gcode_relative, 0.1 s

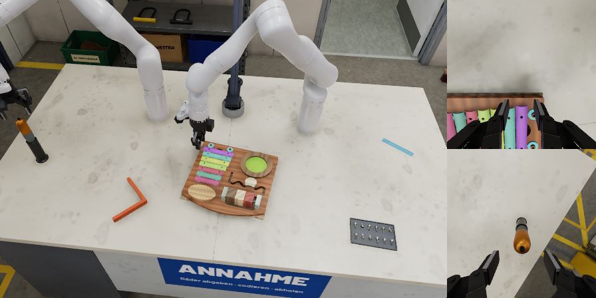R 360 -736 248, 0 0 -100, 45 -90 0, 70. L 257 -108 65, -1 -2 -100, -98 18 0, 41. Camera 1191 87 1103, -65 -7 -75, -11 99 0

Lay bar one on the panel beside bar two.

T2 G91 G1 X-0.3 Y-0.1 Z3.5
